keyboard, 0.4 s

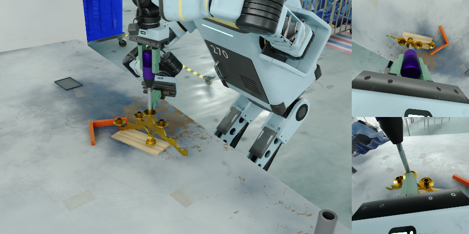R -74 547 1068, -26 31 -91, -96 0 28, 0. L -75 408 1047, -1 100 1, -80 -1 60, 36. Base. Camera 1442, 0 48 88, 100 -1 0

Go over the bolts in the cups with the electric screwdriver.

L> d4 f6 w4 x35
